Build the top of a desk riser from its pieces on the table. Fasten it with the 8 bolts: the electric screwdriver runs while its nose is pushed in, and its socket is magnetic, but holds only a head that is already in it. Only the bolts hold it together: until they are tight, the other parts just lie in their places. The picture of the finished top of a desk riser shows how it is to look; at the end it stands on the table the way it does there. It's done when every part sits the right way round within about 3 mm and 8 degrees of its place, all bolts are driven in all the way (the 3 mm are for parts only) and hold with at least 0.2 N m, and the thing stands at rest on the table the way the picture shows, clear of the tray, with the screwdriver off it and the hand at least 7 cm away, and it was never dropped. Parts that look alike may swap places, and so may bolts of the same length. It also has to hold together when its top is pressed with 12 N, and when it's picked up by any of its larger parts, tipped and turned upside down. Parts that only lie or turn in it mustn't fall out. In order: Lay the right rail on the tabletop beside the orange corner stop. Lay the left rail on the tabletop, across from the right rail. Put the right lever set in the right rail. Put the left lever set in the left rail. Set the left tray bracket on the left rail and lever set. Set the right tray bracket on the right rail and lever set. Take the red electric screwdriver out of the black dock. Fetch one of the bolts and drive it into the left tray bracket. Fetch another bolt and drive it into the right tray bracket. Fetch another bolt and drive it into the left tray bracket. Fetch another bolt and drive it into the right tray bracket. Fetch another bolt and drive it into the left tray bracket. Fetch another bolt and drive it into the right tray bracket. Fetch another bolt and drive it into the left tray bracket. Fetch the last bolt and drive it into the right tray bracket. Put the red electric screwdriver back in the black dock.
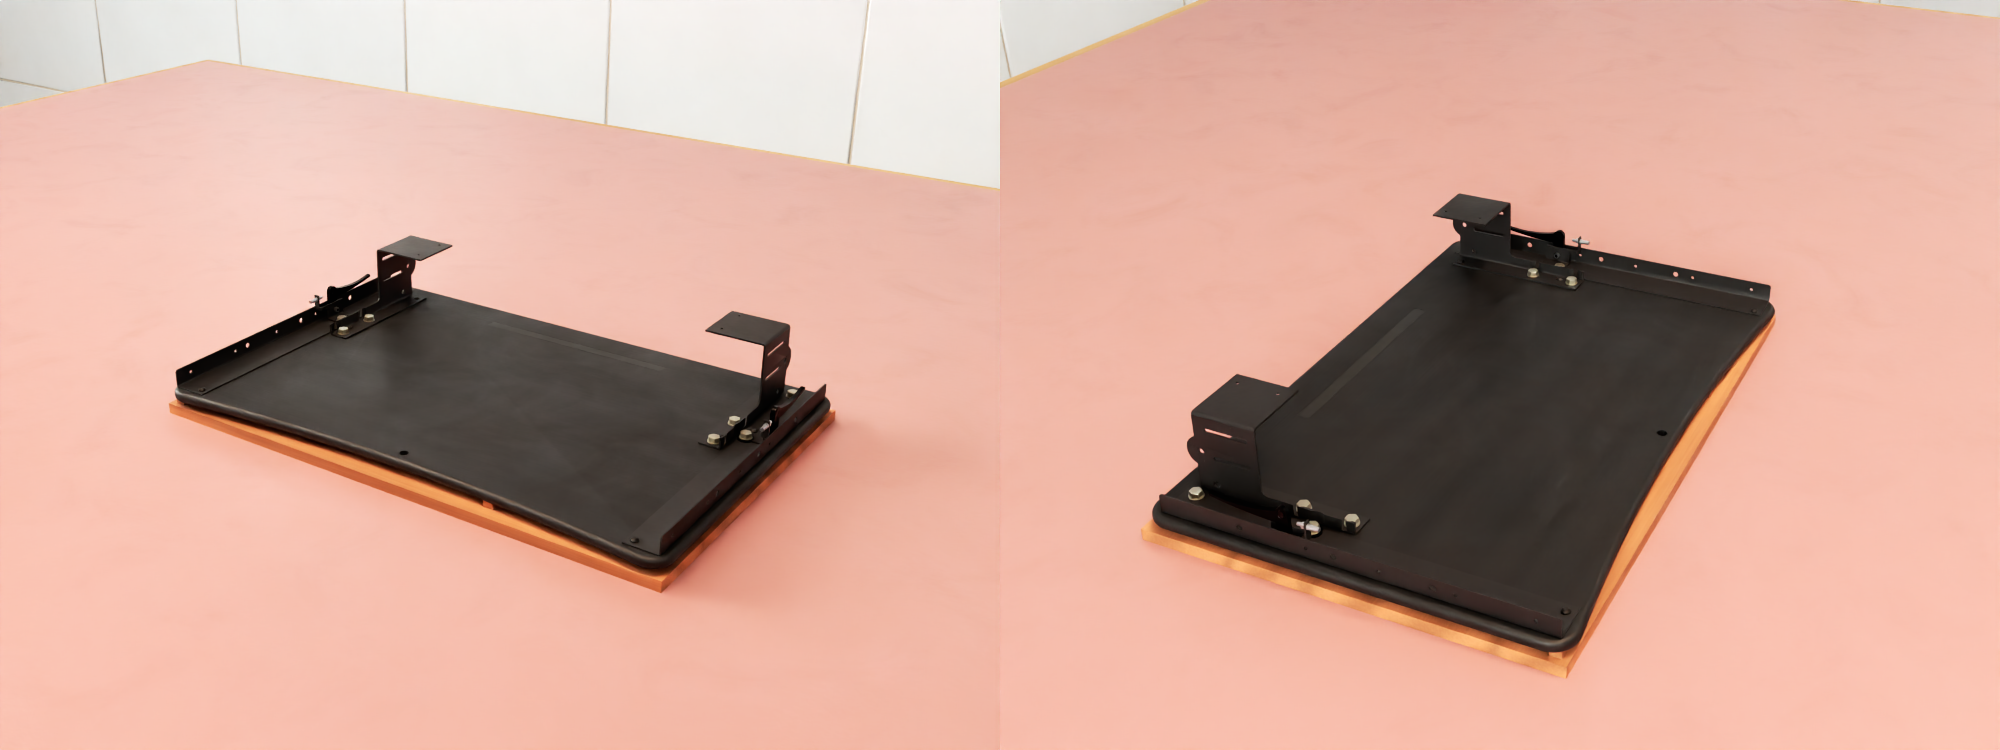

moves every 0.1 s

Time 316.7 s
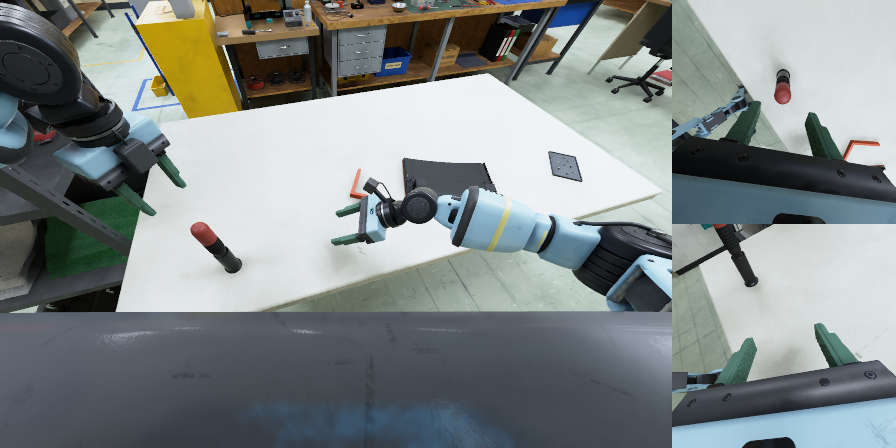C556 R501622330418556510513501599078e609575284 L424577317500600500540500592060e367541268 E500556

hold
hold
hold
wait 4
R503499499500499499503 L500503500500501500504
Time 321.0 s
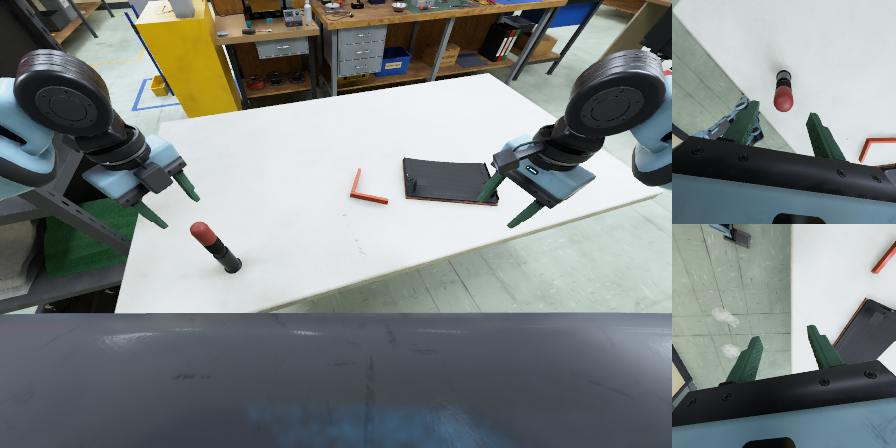C556 R579586316500600500453500588060e637537265 L425586316500600500551500586064e367544267 E500556

L502510499
L503518499
L504525499500500500497e500506498
L504531499500500500508
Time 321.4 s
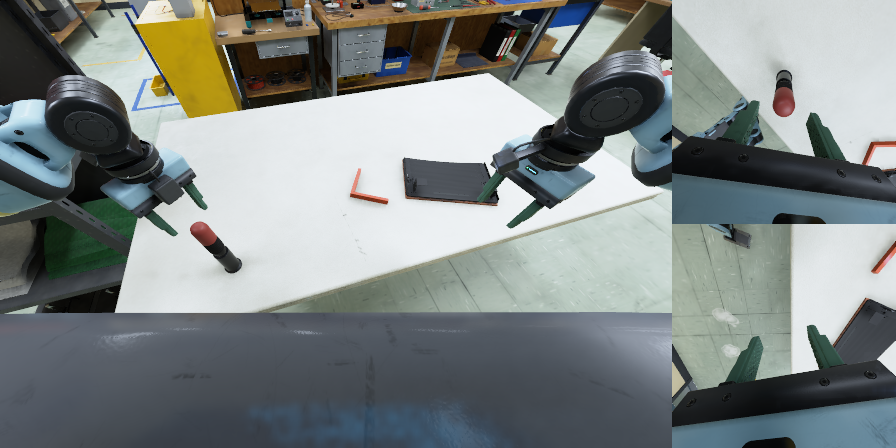C556 R579586316500600500453500588060e637537265 L426592316500600500551500586064e367547267 E500556

L505534499
L503534499500499500497
L501529500
L501525500501500499497
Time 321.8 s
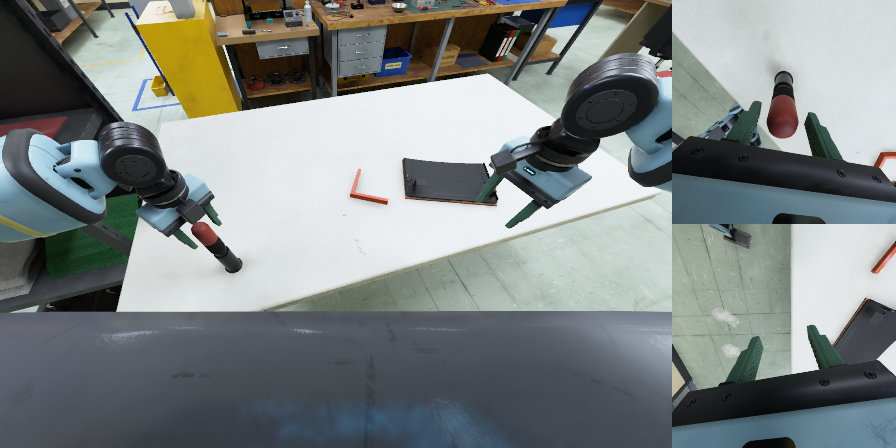C556 R579587316500600500453500588060e636537265 L428608316500600500550500587059e368552268 E500556

L501521500
L500516500500500500497
L500511500
L499506500500500500497
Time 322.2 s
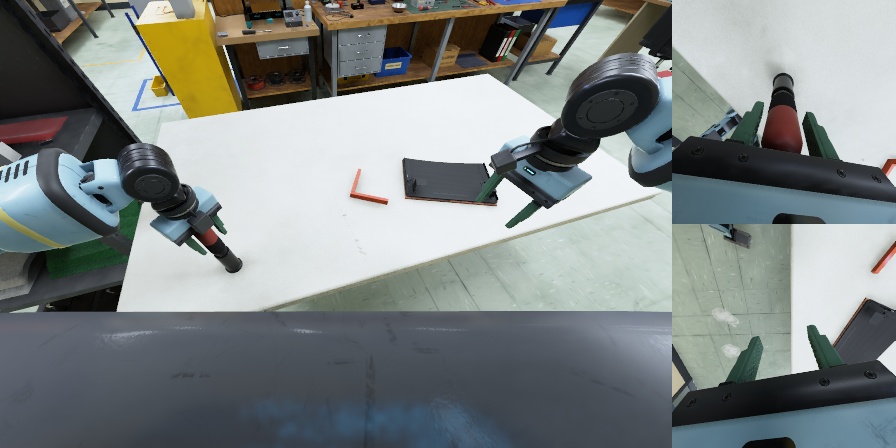C556 R579587316500600500453500588060e636537265 L428616316500600500550500587053e368555267 E500556

L499503499
hold
L500501500
hold
